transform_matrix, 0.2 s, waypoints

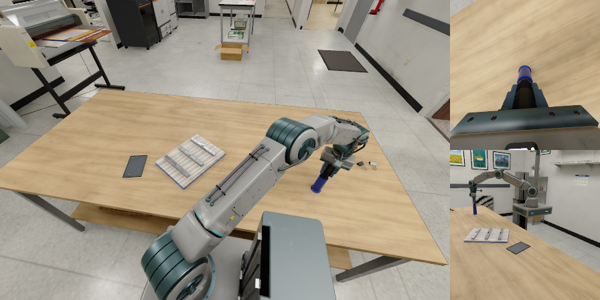R -422 -473 138, 1 0 -100, 94 -34 0, 29. Base. Head -80 47. Camera -62 71 784, 12 -67 -73, -98 -17 0
matrix: 0.343 0.939 0.005 -0.422 0.939 -0.343 0.003 -0.473 0.005 0.004 -1.000 0.138; gripper: 0.029
base: 0.000 0.000 0.000
head: -1.395 0.816

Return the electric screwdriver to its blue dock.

matrix: 0.343 0.939 0.005 -0.423 0.939 -0.343 0.003 -0.473 0.005 0.004 -1.000 0.138; gripper: 0.062
